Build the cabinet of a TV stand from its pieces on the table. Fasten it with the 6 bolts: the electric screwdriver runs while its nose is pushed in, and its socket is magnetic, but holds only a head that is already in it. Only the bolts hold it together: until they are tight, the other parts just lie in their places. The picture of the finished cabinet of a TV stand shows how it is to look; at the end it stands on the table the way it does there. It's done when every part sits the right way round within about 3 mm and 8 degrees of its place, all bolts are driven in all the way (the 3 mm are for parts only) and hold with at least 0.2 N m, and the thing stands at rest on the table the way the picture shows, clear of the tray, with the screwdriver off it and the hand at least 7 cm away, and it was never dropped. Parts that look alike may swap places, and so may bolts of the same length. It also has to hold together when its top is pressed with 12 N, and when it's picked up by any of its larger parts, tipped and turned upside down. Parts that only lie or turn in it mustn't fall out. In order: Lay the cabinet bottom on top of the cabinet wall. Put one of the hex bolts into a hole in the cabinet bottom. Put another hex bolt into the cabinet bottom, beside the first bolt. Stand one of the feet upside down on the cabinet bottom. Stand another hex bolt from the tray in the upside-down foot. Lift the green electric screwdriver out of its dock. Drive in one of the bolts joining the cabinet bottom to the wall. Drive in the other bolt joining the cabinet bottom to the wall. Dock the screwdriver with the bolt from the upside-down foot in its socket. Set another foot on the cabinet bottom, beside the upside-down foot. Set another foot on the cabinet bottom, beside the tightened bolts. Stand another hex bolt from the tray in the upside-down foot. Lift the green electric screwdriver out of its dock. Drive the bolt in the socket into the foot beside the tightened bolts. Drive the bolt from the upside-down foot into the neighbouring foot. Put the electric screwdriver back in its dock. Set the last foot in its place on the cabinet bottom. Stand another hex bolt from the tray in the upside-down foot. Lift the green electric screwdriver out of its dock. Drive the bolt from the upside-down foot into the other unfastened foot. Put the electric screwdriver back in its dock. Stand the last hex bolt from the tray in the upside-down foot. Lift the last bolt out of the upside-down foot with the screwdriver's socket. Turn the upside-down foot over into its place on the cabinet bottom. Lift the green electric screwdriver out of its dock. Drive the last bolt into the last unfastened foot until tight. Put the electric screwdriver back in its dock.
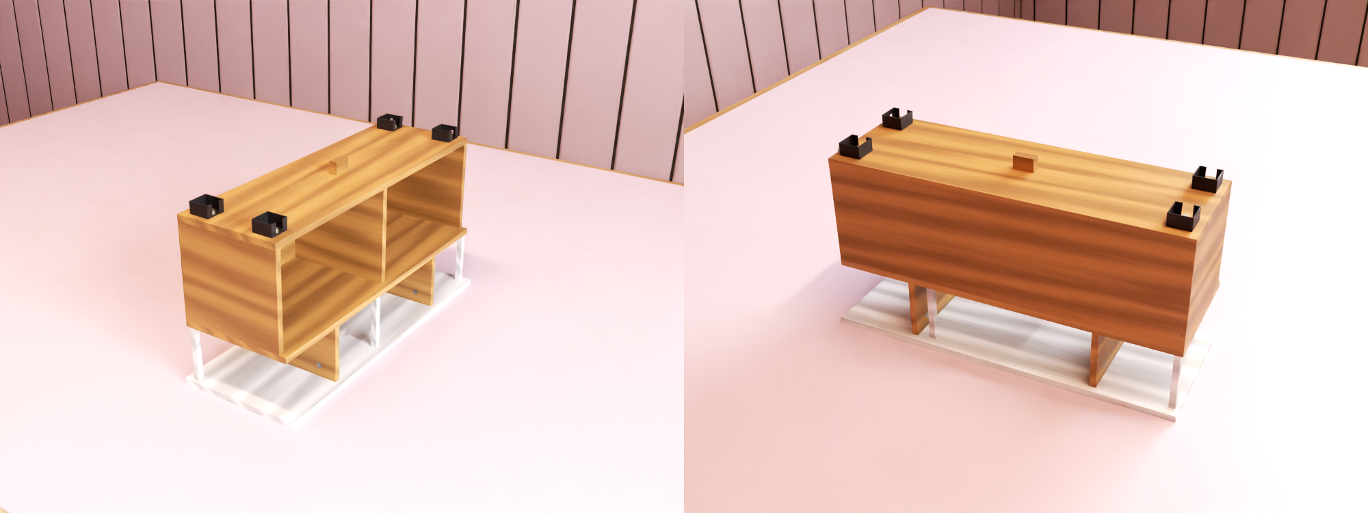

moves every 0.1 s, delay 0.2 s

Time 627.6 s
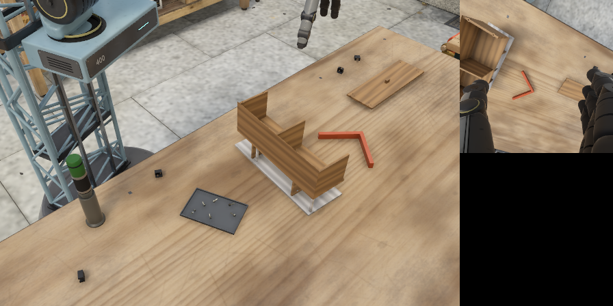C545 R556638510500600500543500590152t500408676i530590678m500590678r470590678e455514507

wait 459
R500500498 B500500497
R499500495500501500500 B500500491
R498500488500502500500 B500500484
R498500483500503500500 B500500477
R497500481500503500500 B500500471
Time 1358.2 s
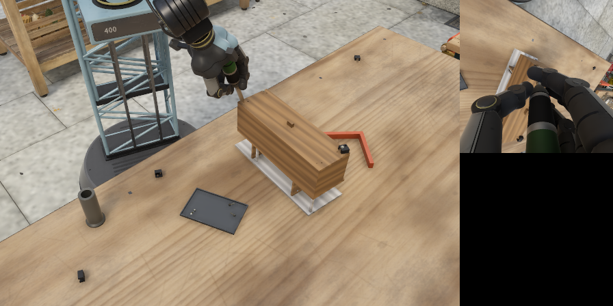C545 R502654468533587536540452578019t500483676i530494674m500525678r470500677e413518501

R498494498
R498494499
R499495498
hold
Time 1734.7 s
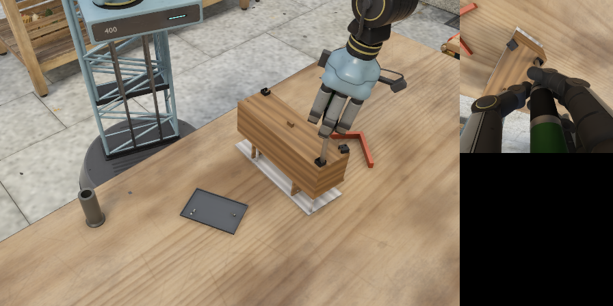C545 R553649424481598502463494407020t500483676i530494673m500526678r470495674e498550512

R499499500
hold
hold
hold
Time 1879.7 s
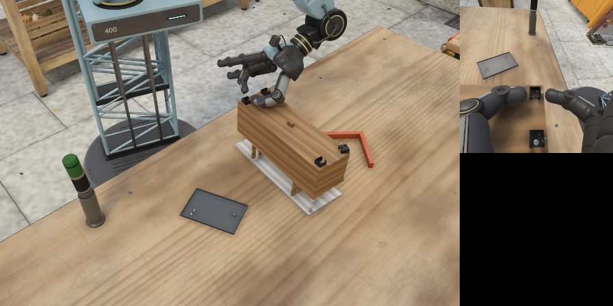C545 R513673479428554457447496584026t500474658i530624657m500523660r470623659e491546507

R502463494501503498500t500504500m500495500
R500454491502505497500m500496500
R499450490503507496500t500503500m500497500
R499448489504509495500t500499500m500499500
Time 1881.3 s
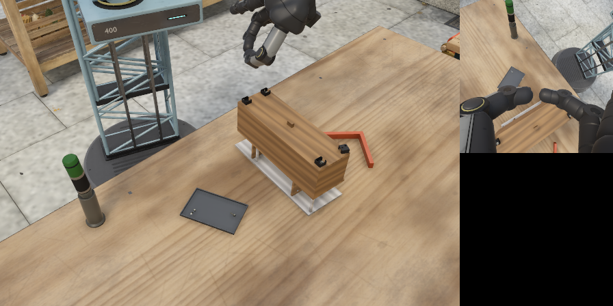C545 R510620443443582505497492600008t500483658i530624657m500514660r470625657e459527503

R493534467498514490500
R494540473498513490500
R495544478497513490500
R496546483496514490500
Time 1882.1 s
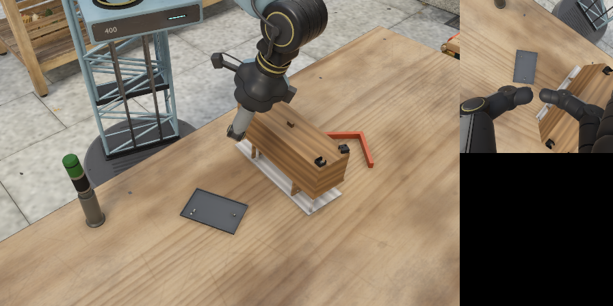C545 R505653420474595517536493593008t500483658i530624657m500514660r470624657e449540483

R499548496494513490500
R498548496494513490500
R498550495493514491500
R499551496493513492500
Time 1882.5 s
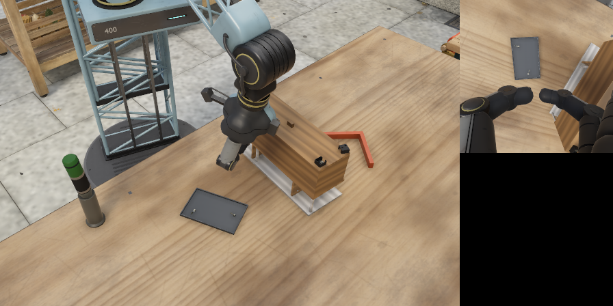C545 R505672417489598513553494585008t500483658i530624657m500514660r470624657e446543479

R500551497493511493500
R500549497494509494500
R500548497495507495500
R499542499497504496500
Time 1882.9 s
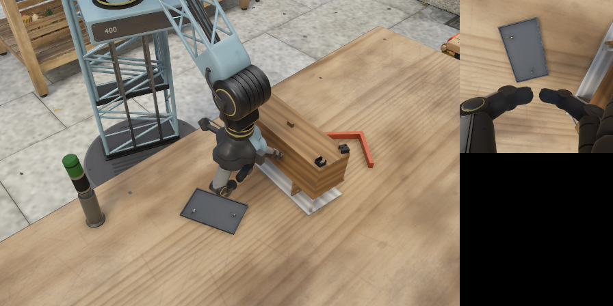C545 R505693415499600506566496575008t500483658i530624657m500514660r470624657e445548475

R499535501498502498500
R499527501
R500520501
R500512500499500499500
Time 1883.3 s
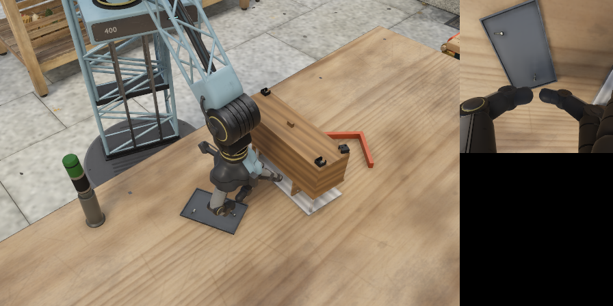C545 R504708414502600503569496572008t500483658i530624657m500514660r470624657e447556470

hold
hold
hold
hold
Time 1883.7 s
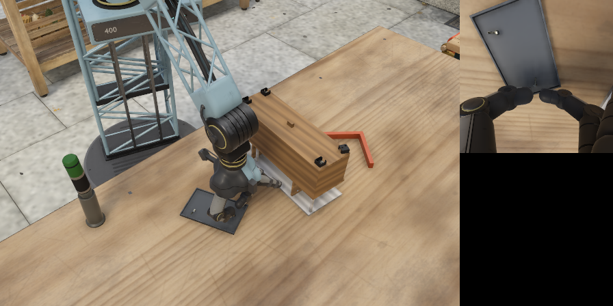C545 R504711414503600502569496572008t500483658i530624657m500514660r470624657e448557469

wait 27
R499501500
R499503501
R498505501
R498506501
R498507501
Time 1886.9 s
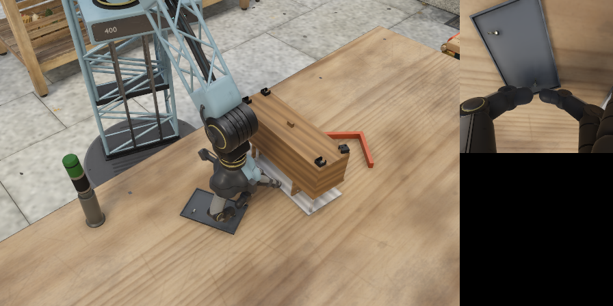C545 R504711414503600502569496572008t500483658i530624657m500514660r470624657e448557469

R499507501
R500506500
R500505500
R500504500
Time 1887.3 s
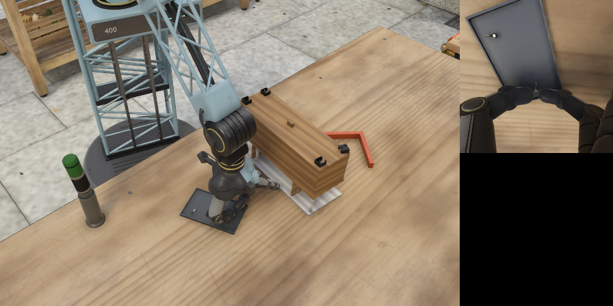C545 R504714415503600502569496572008t500483658i530624657m500514660r470624657e448559468

R500504500
R500504500
R500504500
R500504500
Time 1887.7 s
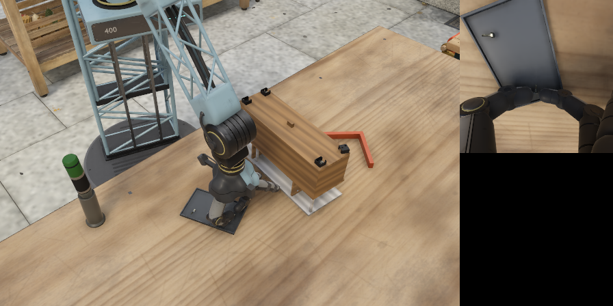C545 R504716414503600502569496572008t500483658i530624657m500514660r470624657e448560468

hold
R500500500
Rt500500501
hold
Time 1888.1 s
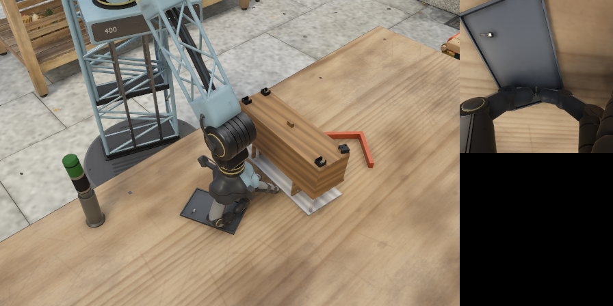C545 R504717414503600502569496572008t500483657i530624657m500514660r470624657e449561468

Rt500500501
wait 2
Rt500501501m500499500
Rt500504500m500495500
Rt500505500
Rm500495500
R500500501t500504500m500495500
R500498501t500499500i500499500m500497499r500499501
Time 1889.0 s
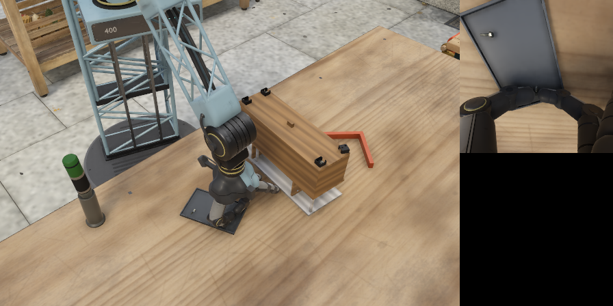C545 R504717414503600502569496572001t500487658i530624657m500511660r470624657e449561468

R500496501t500499499i500497502m500498498r500495505
R500493500i500496503r500493506
R500491499t500502499i500498501m500497499
Ri500501499
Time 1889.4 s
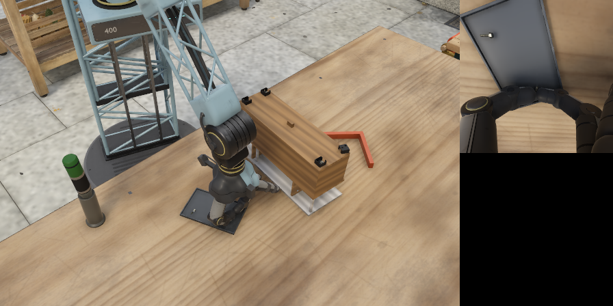C545 R504716415503600502569496572000t500487658i530621660m500509660r470624658e448560468

R501498500r500497503
Ri500504497r500496503
Rr500497502
Rr500499500
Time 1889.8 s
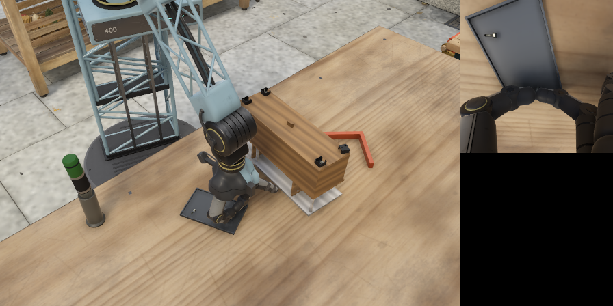C545 R504714414503600502569496572000t500487658i530614666m500509661r470617663e448559469

Rr500499501
Rr500499501
hold
Rr500499500
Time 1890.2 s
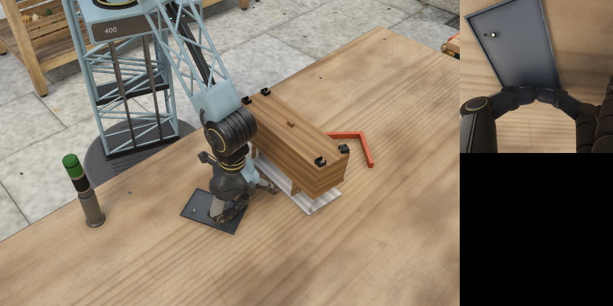C545 R504714414503600502569496572000t500487658i530618663m500509661r470615665e448559469

hold
R499499500
R499492500
R499482500
R500470500500502500500r500500501
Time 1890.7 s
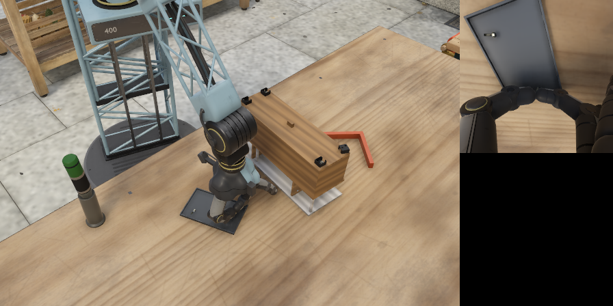C545 R504714414503600502569496572000t500487658i530618663m500509661r470613666e448558469

R501461501500504500500
R502454501500507500500r500499501
R503451503501510500500r500502498
R504450503501513500500r500504497
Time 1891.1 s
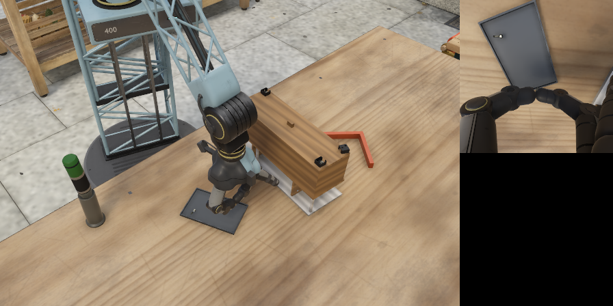C545 R504703415504600502571496570000t500487658i530618663m500509661r470615665e446552473

R504451502501516501500r500501499
R504451501500518501500
R505452501500518500500r500499500
R505452503500518500500r500499501
